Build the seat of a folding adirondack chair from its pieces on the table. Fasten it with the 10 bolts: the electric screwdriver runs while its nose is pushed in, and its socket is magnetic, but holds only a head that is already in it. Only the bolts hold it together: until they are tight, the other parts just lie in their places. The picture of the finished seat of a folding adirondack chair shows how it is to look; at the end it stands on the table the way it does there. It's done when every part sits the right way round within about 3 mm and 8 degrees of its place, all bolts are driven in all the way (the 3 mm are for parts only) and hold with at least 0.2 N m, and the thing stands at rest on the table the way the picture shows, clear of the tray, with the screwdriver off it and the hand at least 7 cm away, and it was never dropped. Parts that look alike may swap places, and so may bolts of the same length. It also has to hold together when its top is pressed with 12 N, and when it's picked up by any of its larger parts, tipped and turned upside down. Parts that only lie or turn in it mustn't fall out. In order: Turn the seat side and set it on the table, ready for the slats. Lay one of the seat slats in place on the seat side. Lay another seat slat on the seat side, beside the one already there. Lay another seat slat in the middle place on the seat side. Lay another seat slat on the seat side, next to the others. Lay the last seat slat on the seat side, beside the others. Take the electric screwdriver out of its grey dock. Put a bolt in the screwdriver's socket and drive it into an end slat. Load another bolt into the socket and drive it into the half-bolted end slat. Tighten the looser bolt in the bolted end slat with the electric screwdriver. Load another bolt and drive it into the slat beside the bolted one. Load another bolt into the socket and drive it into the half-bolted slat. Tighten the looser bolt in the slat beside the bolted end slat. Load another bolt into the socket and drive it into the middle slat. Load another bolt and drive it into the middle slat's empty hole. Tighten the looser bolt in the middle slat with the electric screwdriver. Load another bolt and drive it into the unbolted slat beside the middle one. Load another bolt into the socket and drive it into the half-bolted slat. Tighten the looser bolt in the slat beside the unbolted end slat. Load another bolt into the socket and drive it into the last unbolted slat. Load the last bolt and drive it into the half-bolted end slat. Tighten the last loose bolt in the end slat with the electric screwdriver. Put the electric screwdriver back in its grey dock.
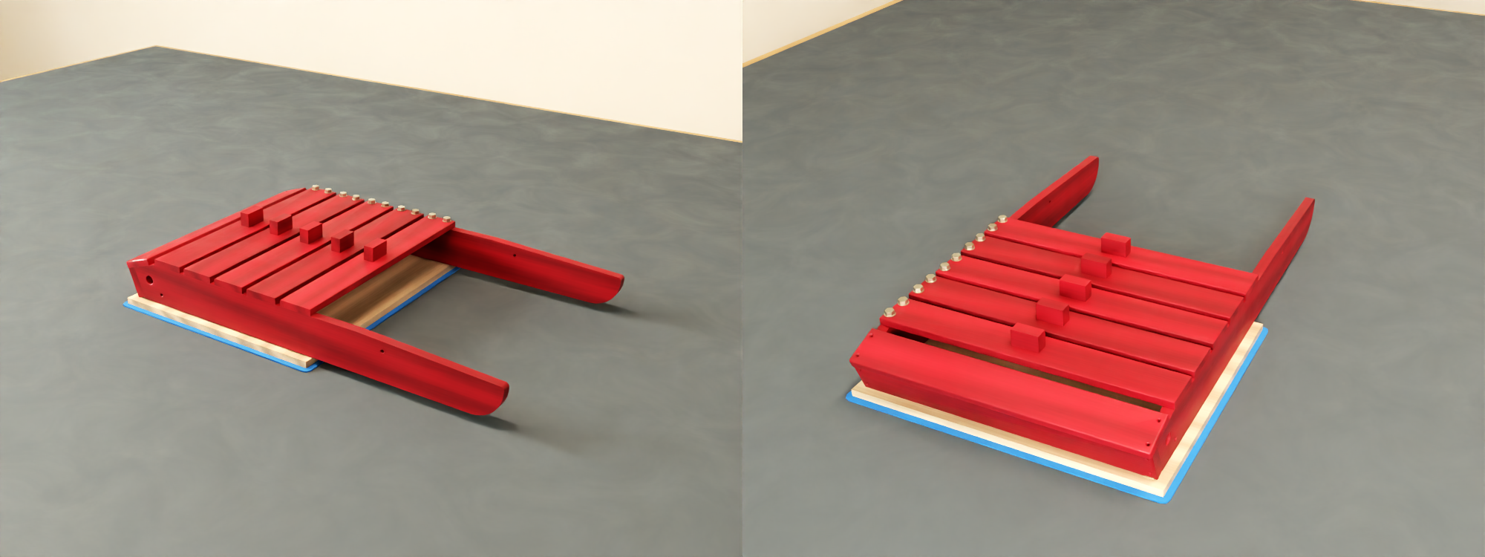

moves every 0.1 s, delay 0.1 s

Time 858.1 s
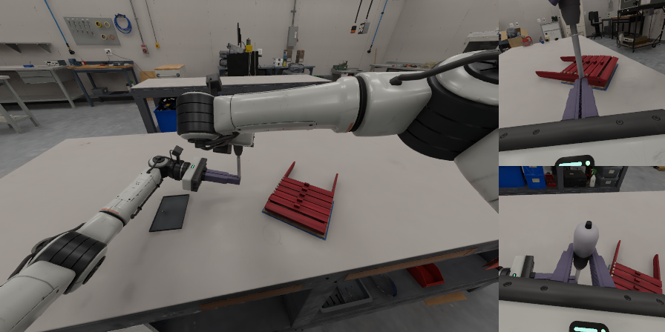C535 R493553366518554582598499479030e554509296 L491588364598520500500499400002e417577291

R501503500
R500503500
hold
hold
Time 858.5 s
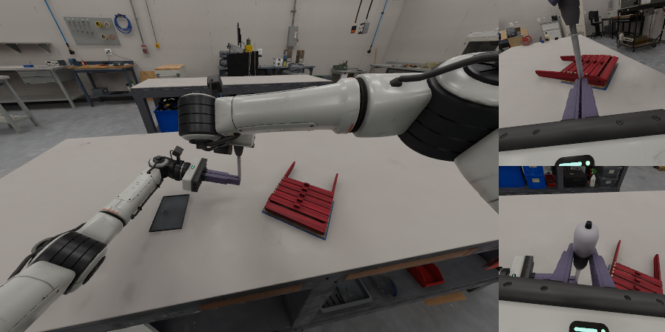C535 R493553366518554582598499479030e554509297 L491589364598521500500498400002e417577291

R500501500
hold
R501501501
R501501500
hold
R501501498
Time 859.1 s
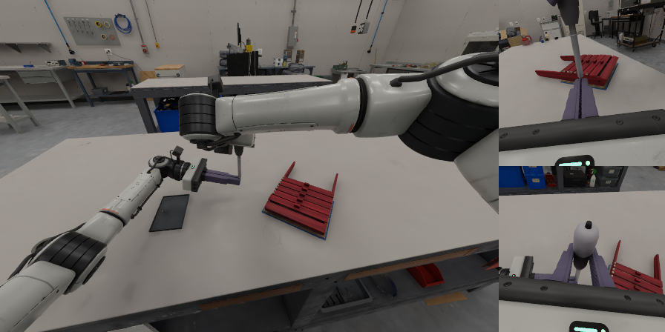C535 R493554367518554582598499479030e554509297 L491589364598521500500498400002e416577291

R500501498
R499501499
R498501500
hold
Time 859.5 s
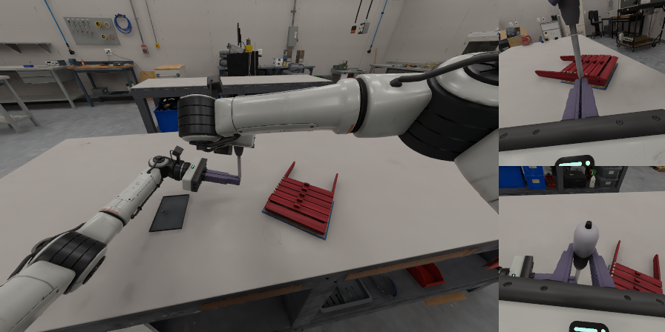C535 R493553366518554582598499479030e554509297 L491589364598521499500499400002e416577291

R499502501
R500502502
R502501501
R502501499500500500500
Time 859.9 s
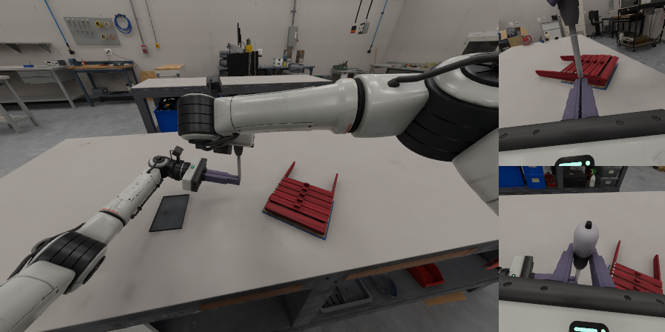C535 R493554367518554582598499479030e553509297 L491589364598521500500499400002e416577291

R502501498
R501501498
R499502498
hold
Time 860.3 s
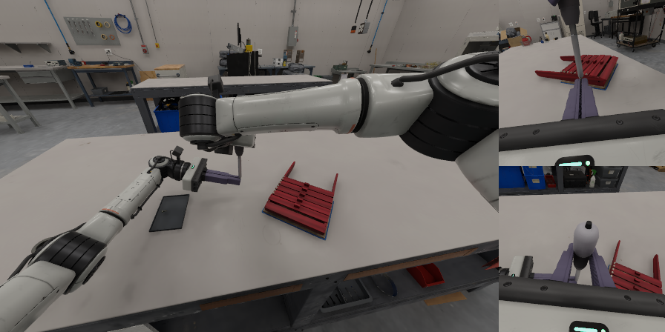C535 R494553366518554582598499479030e554509297 L491589364598521499500499400002e417577291

hold
hold
R500501499
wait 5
R500501500
R500501501
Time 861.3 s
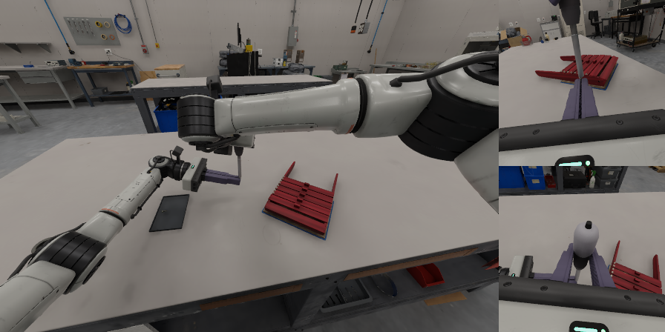C535 R493553366518553583598499479030e554509297 L491589364598521499500499400002e416577291

R500501502
R500501502
hold
hold
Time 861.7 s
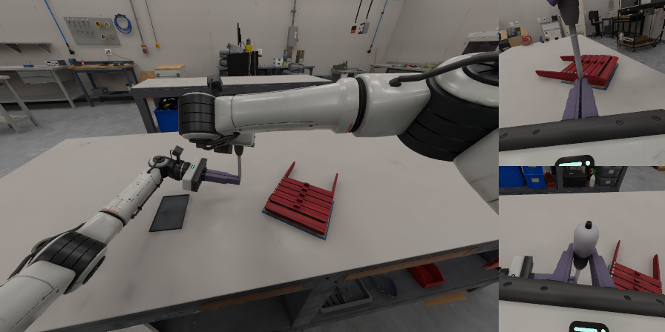C535 R493553367518554582598499479030e554509297 L491589364598521500500499400002e416577291

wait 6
R500499500
R500497500
R500496499
R500496499
R500496499
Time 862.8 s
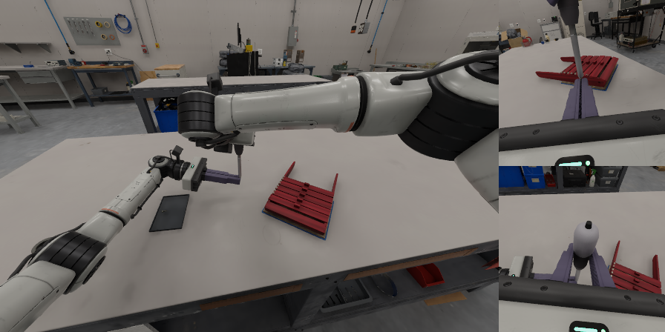C535 R493553367518554582598499479030e554509297 L491588364598520500500499400002e416577291

hold
R500498500
hold
hold
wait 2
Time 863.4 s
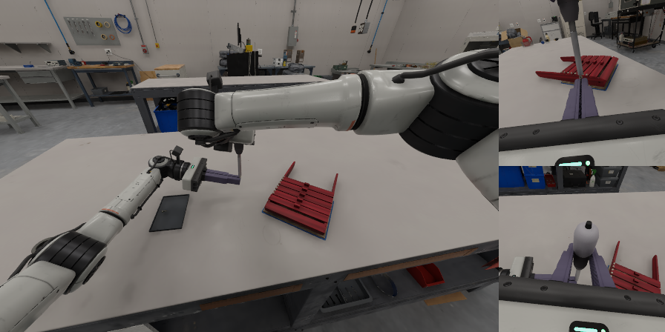C535 R493552367518554582598499479030e554509296 L491588364598520500500499400002e417577291

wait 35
R500500500
R499501500
R499503500
R499505500
hold
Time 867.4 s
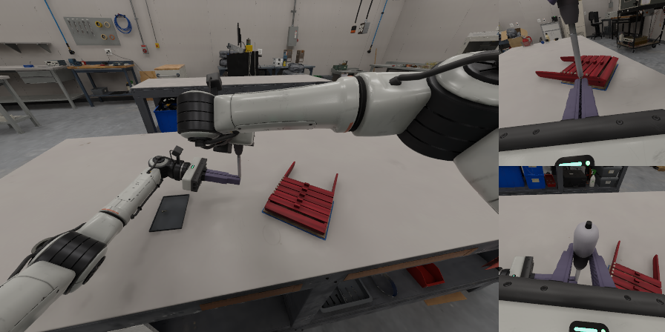C535 R493553367518554582598499479030e554509297 L491589364598520500500499400002e417577291

hold
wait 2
R500501499
R501501499
hold
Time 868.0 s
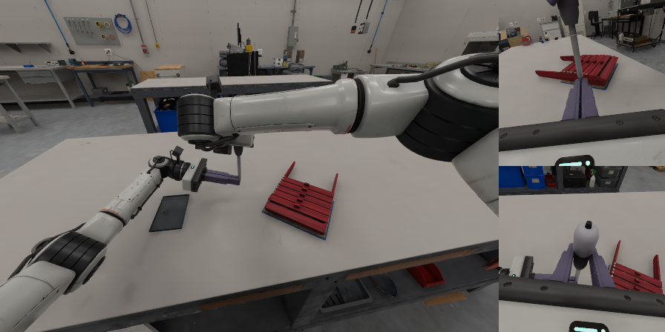C535 R493553367518554582598499479030e553510297 L491589364598521499500499400002e416577291

R501501501
hold
R500501501
R499500501
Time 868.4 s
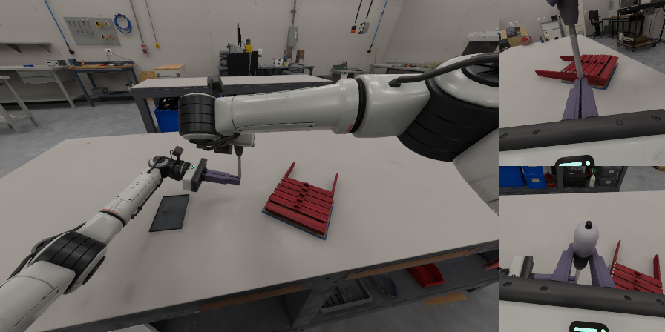C535 R493554367518554582598499479030e554510297 L491589364598521500500498400002e416577291

R498500500
R498501498
R499501498
R500501498
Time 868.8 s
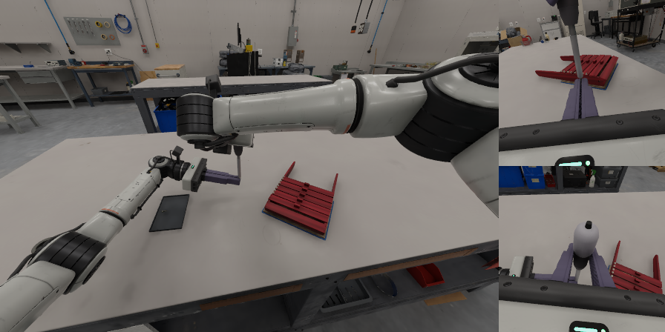C535 R493553367518554582598499479030e553510297 L491589364598521499500499400002e416577291

R502501499
R502501500
R502501502
R500501502
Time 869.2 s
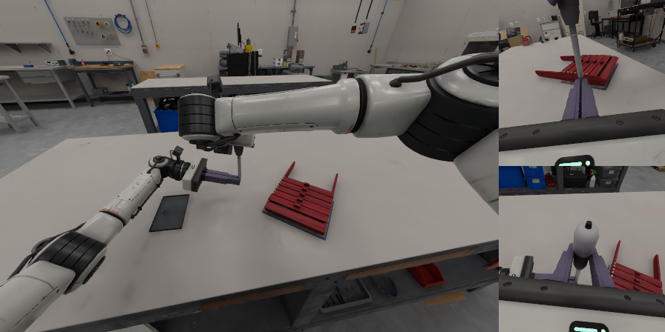C535 R493553367518554582598499479030e554509297 L491589364598521500500499400002e416577291

R499501502
hold
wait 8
R500499501
R500497501
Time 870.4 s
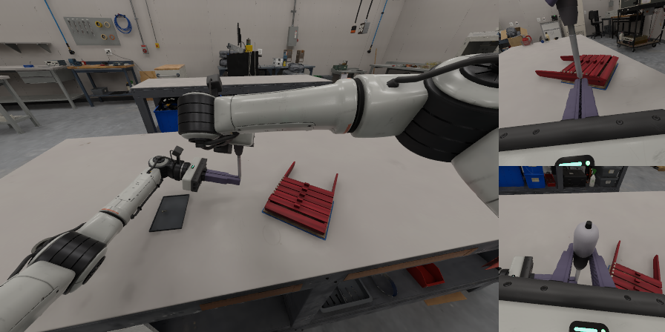C535 R493553367518554582598499479030e553510297 L491589364598521500500499400002e416577291

R501497499e501495498
R502498498
R501500498
R501503500
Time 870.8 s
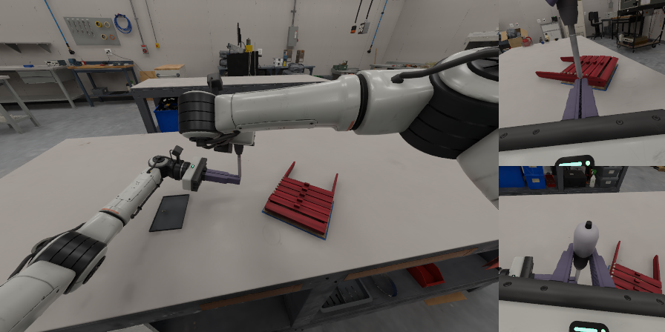C535 R493553367518554582598499479030e554508296 L491588364598520500500499400002e417577291

R500503500
hold
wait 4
R501500500
R501501499
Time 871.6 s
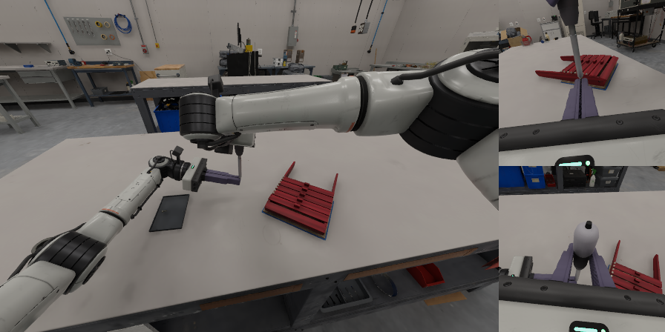C535 R494553367518554582598499479030e554509296 L491589364598521500500499400002e416577291

hold
R500501499
R499500499
R498500500
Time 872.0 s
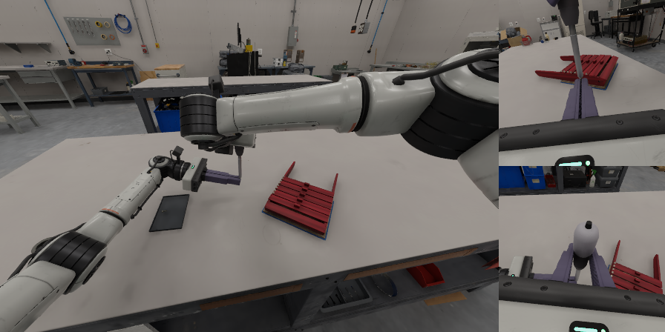C535 R494554367518554582598499479030e554509296 L491589364598521499500499400002e416577291

R498501501
R499501502
R501501501
R502500500
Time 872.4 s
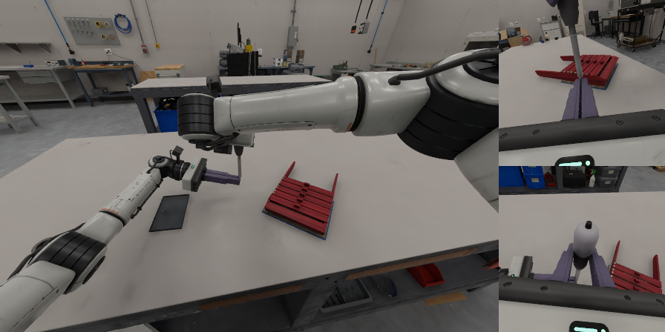C535 R493553367518554582598498479030e553509296 L491589364598521500500499400002e416577291

R502500499
R502501499
R501501498
R499501498
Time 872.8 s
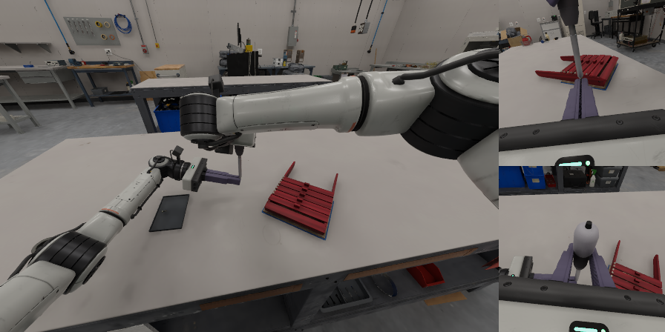C535 R494553367518554582598499479030e554509296 L491589364598521500500499400002e416577291

hold
hold
hold
hold
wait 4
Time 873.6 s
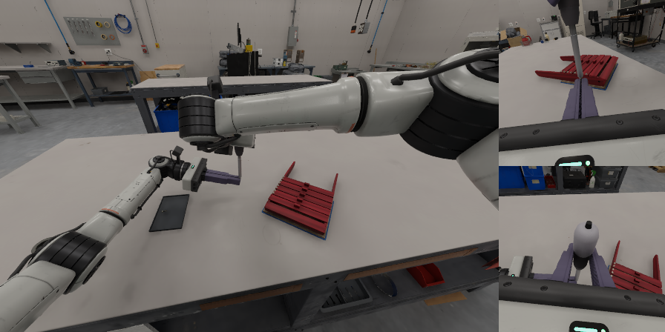C535 R494553366518553583598499479030e554509296 L491589364598521499500499400002e417577291

R499502499
R499504501
R498506501
R498507500
hold
R499505500
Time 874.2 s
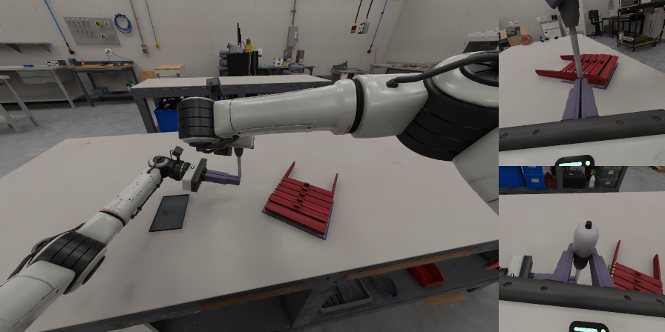C535 R493555367519554582598498479030e553509296 L491589364598521500500498400001e416577291

hold
hold
R500502500
R500500500
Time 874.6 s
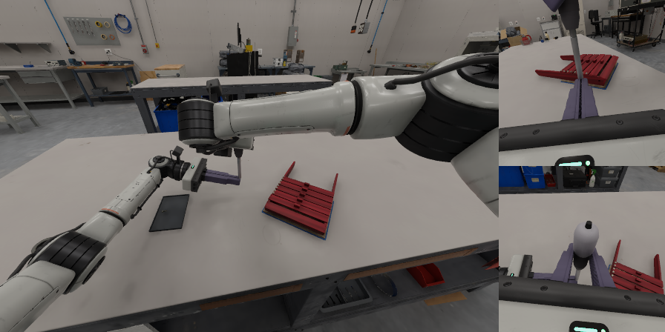C535 R493555367518554582598498479030e553510297 L491589364598521500500499400002e416577291

R500499500
R500499500
hold
R500500500
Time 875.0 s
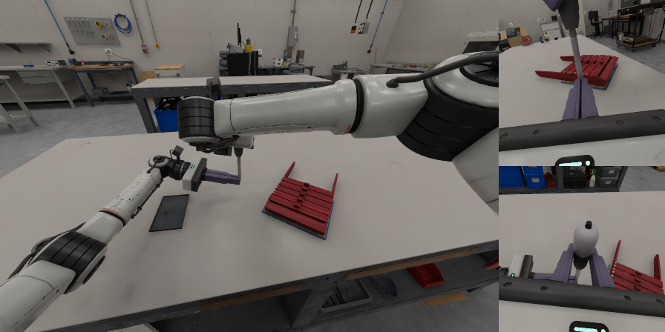C535 R493554367518554582598499479030e553509297 L491589364598521500500499400002e416577291

hold
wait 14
L500499500500500499515
L500499500500500500500
hold
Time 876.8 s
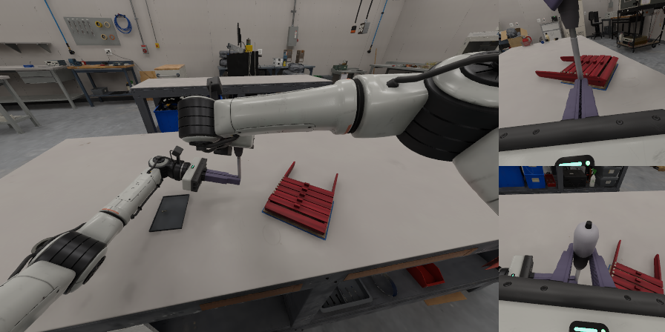C535 R493554367518554582598499479030e553509297 L491589364598520500500498400002e417577291

R500500500
hold
hold
hold
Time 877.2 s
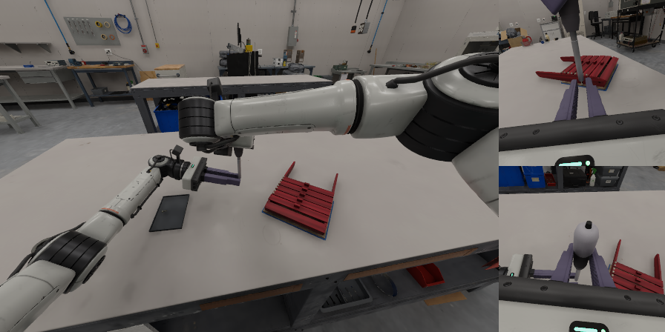C535 R493555367518554582598499479030e553509297 L491588364598521500500499400017e416577291

R500497500 L496500499
R500496500 L490499499499500500500
R500493500 L482497499494498503500
R501489499500499500500 L475496498487496506500
R504488497499496500500 L473497496479494509500
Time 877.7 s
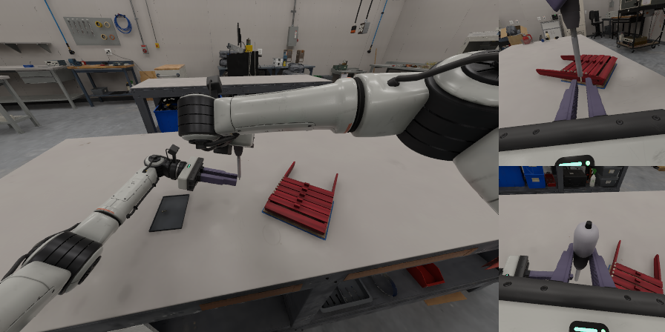C535 R493553367518554582598499479030e553509296 L487588364597522500501495400017e414576290

R508490496497491499500 L476500496472492511500
R510494495495485499500 L479502496470490513500
R512498494493479499500 L481502495469488513500
R513501492493475499500 L482502495469486513500
